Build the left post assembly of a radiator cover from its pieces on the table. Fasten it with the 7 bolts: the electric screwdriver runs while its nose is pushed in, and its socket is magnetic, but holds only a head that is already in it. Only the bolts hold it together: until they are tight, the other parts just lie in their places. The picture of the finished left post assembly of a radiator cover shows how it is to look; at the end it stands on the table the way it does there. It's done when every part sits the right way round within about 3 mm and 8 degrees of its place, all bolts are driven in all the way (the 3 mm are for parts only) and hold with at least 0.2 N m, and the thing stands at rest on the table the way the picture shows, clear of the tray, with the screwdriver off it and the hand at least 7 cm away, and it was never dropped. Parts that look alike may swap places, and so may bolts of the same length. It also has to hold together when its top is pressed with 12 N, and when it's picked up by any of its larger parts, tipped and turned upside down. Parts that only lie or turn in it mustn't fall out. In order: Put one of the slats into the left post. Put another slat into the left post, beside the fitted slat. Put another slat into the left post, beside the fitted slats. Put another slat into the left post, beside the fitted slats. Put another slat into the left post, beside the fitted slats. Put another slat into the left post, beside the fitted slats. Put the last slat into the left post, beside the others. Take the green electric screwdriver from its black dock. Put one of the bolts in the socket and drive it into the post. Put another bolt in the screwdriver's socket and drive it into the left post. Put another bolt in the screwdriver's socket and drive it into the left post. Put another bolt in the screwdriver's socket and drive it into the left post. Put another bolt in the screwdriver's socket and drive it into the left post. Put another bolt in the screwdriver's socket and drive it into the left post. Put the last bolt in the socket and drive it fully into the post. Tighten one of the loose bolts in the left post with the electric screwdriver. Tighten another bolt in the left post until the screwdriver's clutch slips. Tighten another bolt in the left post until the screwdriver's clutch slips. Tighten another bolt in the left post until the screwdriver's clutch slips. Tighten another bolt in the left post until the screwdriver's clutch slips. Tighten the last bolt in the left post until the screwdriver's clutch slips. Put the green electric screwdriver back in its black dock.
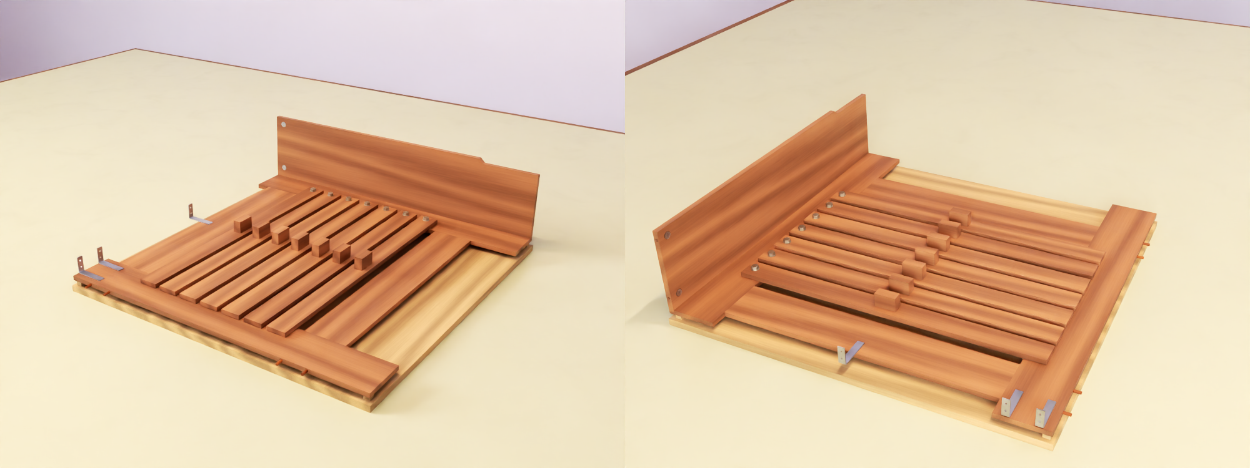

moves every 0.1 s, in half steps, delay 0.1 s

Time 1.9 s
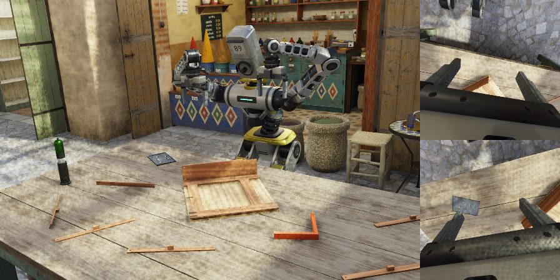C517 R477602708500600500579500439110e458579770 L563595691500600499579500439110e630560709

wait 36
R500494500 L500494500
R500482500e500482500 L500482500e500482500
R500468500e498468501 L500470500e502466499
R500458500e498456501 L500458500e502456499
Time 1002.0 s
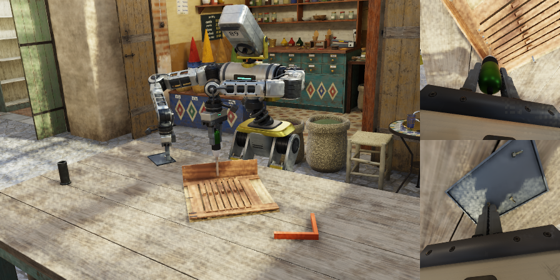C517 R440668710499600500490500599002e427586776 L498624631499600499440499420036e571573629

hold
hold
R500502500
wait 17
R496490498500498500500 L500482500
R490470495500494500500 L500460500
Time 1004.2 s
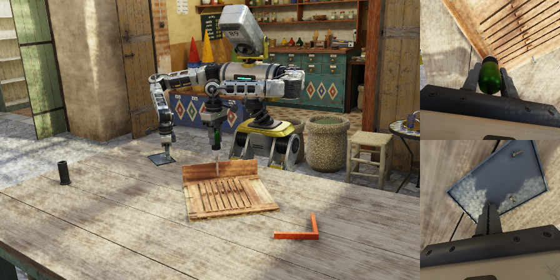C517 R440668710499600500489500599002e427586776 L498624631500600499440499420036e571573629

R466464484497476507500 L498436501
R435478473495452515500 L498422504
R412488464494438520500 L482424521503500505500
R406492461490434521500e497490492 L462438548509500511500
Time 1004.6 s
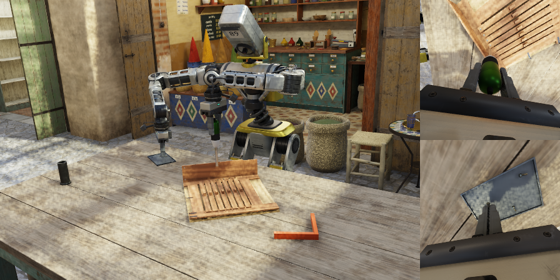C517 R432662706494600497470501595002e426584776 L498612631499600499440499420036e570568630

R408492461487434520500 L448462571513500516500e472488511
R412492464486432519500 L443484589514500517500
R427492468484432515500 L443496592515500519500
R444496476480432513500 L444504586516500521500
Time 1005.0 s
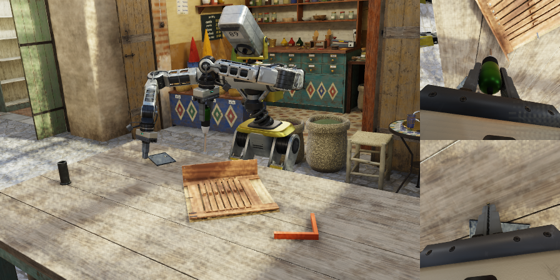C517 R409660697484597481423500564002e426582775 L486603648487599509440499420036e562566633

R461494484479432511500 L441498586516500521500e470512512
R480492494479432509500 L441494593515502519500
R499492506477432505500 L439494594515500519500
R517492515478432502500 L440498591516500521500
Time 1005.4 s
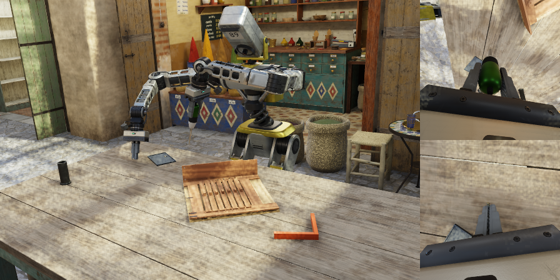C517 R403659694491592462403501524002e427584780 L475603665474595519440500420036e556568635

R535492528478432500500 L442500590516500521500e463516519
R553490537476432496500 L443498589516500521500
R565492546477432494500 L446506582515500519500
R573494550480430491500 L450520573514500517500
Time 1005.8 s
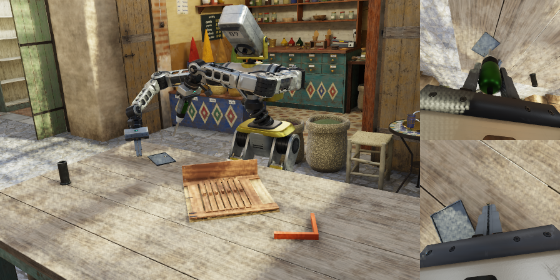C517 R409657700515584448404500474002e429585790 L462603685460587530440500420036e547572640

R569494548484434489500 L462540551510500512500
R563494545485440488500 L480558525e489532509
R550494537488452489500 L485560510
R536496529492466491500 L482550509
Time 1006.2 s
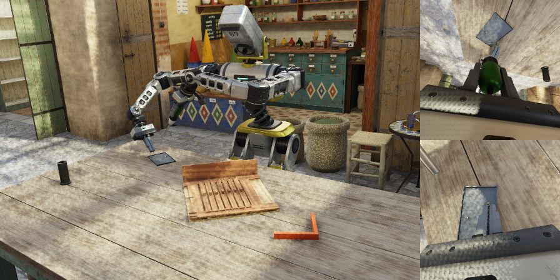C517 R425655711548574452430500429002e431586795 L453613697453581536440500420036e541581644

R519498519497478495500 L483540514
R508500509 L484532515
L488518510
L496508505
